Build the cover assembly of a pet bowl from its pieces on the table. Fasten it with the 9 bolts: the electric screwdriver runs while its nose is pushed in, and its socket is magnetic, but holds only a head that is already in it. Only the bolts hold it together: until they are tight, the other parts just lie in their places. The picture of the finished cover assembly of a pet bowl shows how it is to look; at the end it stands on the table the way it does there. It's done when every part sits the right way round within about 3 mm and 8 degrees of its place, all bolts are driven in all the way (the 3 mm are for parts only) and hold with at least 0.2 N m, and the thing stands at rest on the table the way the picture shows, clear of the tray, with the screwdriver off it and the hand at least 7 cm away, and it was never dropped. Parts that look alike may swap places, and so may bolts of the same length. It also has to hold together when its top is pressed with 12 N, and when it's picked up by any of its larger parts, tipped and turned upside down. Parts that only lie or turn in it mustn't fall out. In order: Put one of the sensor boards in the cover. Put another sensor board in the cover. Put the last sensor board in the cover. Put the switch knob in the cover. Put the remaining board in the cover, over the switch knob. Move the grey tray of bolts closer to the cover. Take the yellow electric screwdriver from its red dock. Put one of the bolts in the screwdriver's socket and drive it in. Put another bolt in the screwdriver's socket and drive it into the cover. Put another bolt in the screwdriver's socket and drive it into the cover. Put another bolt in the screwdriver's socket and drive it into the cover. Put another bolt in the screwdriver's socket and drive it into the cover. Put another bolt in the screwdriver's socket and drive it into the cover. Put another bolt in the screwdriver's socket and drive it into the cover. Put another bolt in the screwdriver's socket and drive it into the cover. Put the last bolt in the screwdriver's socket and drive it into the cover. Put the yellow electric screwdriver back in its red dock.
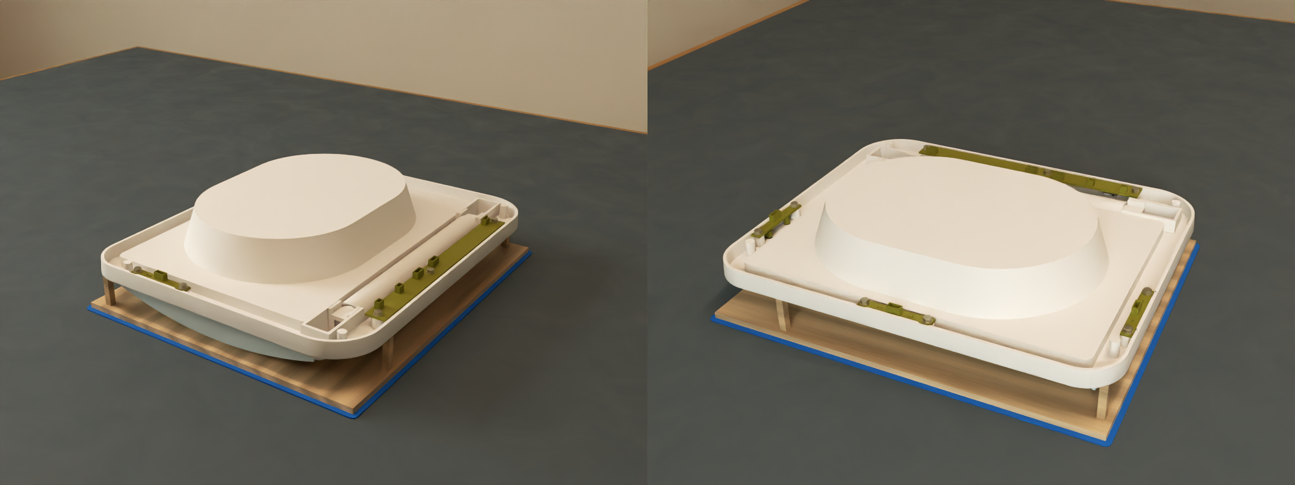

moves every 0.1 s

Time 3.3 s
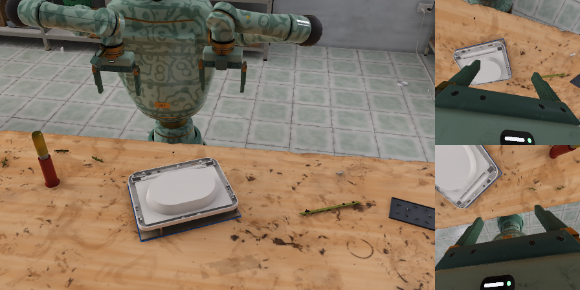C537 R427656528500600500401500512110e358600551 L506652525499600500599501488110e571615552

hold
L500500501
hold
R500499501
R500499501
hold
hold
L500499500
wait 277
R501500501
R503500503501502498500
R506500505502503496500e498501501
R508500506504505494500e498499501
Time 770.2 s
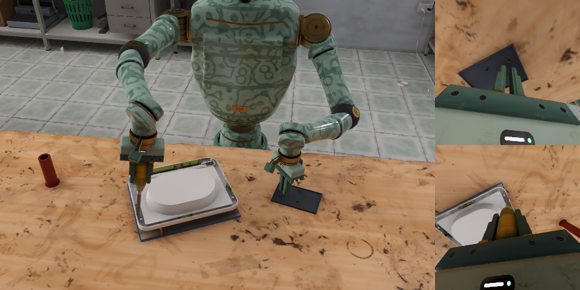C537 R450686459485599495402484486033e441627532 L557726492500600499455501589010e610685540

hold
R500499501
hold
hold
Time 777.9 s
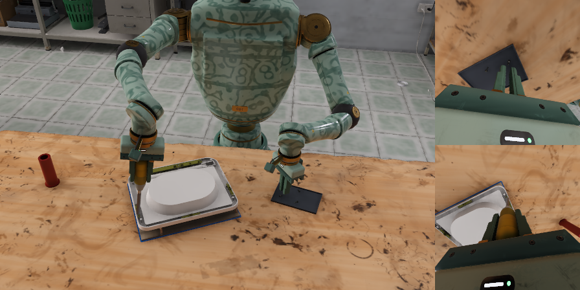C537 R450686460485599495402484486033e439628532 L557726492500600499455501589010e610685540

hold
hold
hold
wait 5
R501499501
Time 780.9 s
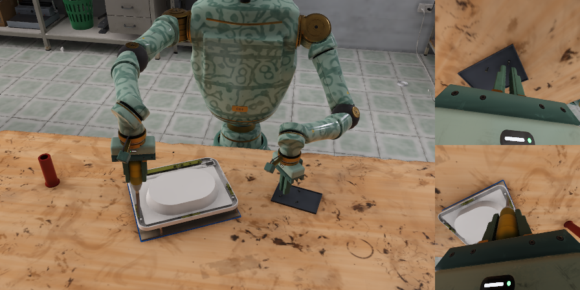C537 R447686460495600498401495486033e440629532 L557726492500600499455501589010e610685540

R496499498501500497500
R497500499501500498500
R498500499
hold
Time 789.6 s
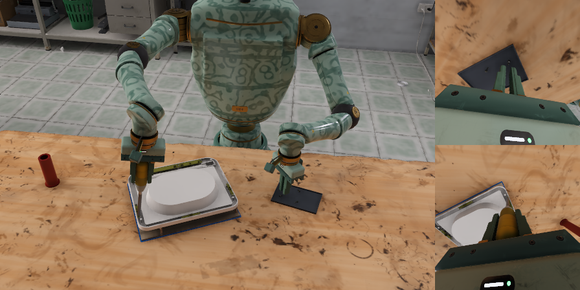C537 R450687460485599495402484487033e440628532 L557727492500600499455501589010e610685540

hold
R502497501
R502498501
hold
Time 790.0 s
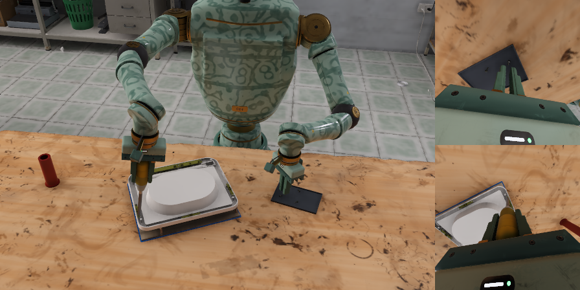C537 R451686460484599495402484487033e440628532 L557726492500600499455501589010e610685540

R502498501
R502498501500500499500
R501498501500500498500
R498498500501500497500
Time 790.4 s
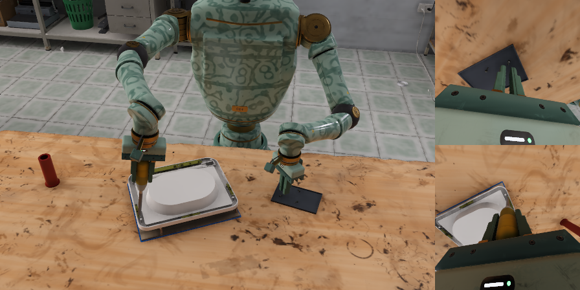C537 R451686460486599495402485487033e439628532 L557726492500600499455501589010e610685540

R496499500501500496500
R494499499501500496500
R493499499501500495500
R494499499502500495500
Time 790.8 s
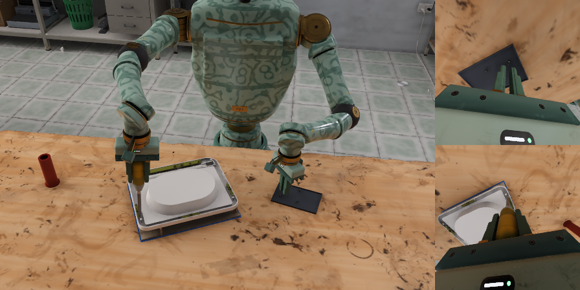C537 R449686459492600497401492486033e440629532 L557726492500600499455501589010e610685540

R494499499502500496500
R495499499501500496500
R494499499501500496500
R495499498501500497500
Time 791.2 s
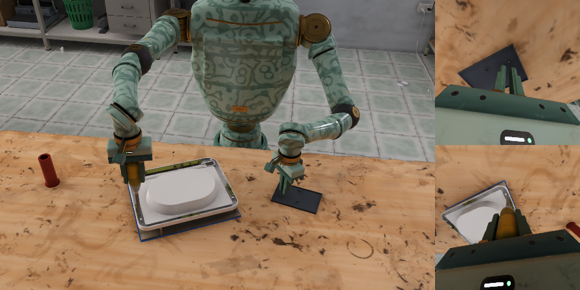C537 R446686459500600500401500486033e442630531 L557726492500600499455501589010e610685540

R497500499
hold
R498501500
hold
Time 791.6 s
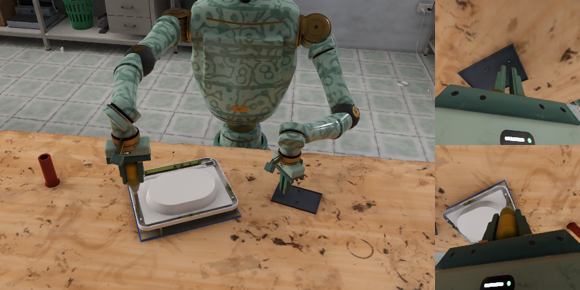C537 R446686458501600500401501486033e444630530 L557726492500600499455501589010e610685540

hold
R499501500500500501500
hold
R500501500
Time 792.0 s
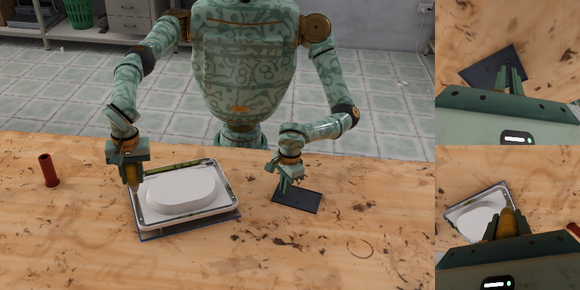C537 R445686458501600500401501486033e445630530 L557726492500600499455501589010e610685540

hold
hold
hold
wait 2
R500500500
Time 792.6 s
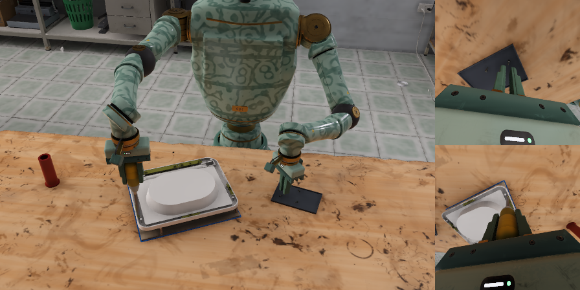C537 R445686458501600500401501486033e445630530 L557726492500600499455501589010e610685540

R500499501
R501498501500500501500
R502497501499500503500
R505497502498500505500
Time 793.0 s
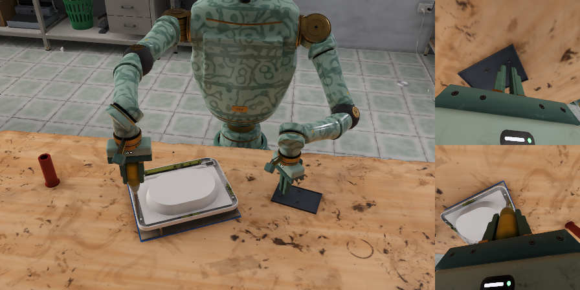C537 R446685458497600499401497486033e443630531 L557727492500600499455501589010e610685540

R507497503497500507500
R508498504497500507500
R507499504498500507500
R506499503499500505500
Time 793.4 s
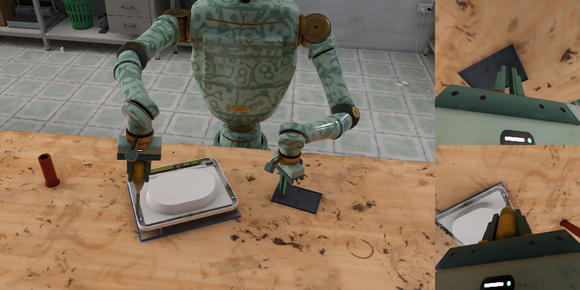C537 R449685460486599495402486487033e439628532 L557726492500600499455501589010e610685540

hold
hold
hold
R501499501
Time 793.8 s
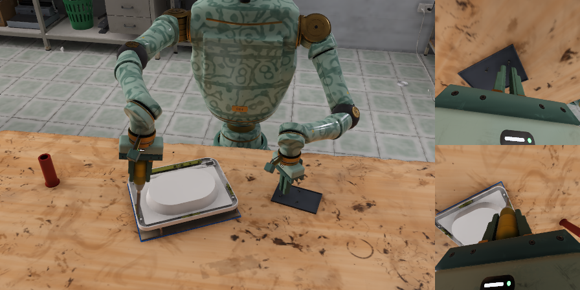C537 R450685460486599495402485487033e439628532 L557726492500600499455501589010e610685540

R501499501499500501500
hold
hold
R500498501
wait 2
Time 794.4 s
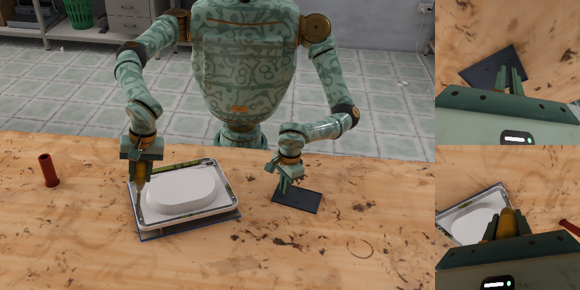C537 R450685460485599495402484487033e439628532 L557726492500600499455501589010e610685540

hold
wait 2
R501499500
R501500500
hold
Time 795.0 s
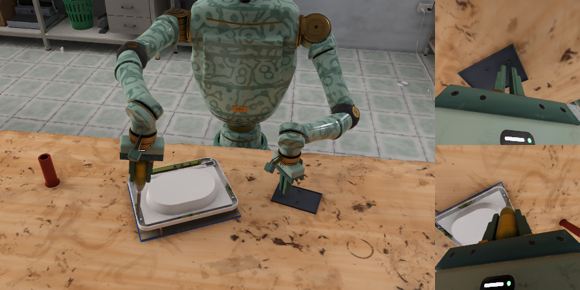C537 R450686460485599495402484487033e439628532 L557726492500600499455501589010e610685540

R500499501
R500499501
R500500501
R500501501
R500498501
hold
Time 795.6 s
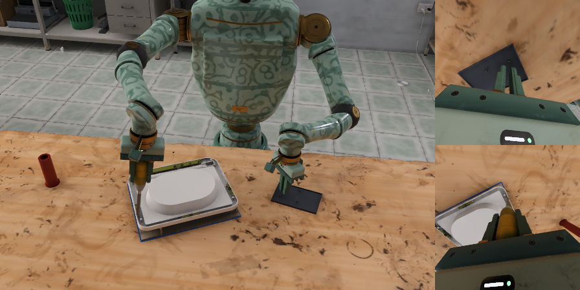C537 R450686460485599494402484487033e439629532 L557726492500600499455501589010e610685540

hold
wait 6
R500499501
R501499501
R501499501
